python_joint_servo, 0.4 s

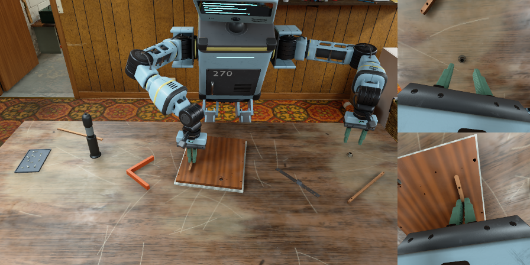R joints 129 31 -118 88 -81 68 62, 562 -187 798, -1 0 -100, -14 -99 0, 6. L joints 122 75 -100 98 -91 82 8, 476 480 836, -1 0 -100, -25 -97 0, 46. Torso joints 359. Base. Camera 1527 -140 1587, -83 -2 -56, -2 100 0
right.servo_j([2.252, 0.538, -2.051, 1.540, -1.419, 1.183, 1.085])
right.gripper.move(0.006)
left.servo_j([2.131, 1.317, -1.740, 1.706, -1.582, 1.430, 0.133])
left.gripper.move(0.046)
torso.move(0.359)
base.move(0.000, 0.000, 0.000)

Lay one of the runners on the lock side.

right.servo_j([2.249, 0.540, -2.053, 1.543, -1.423, 1.179, 1.087])
right.gripper.move(0.000)
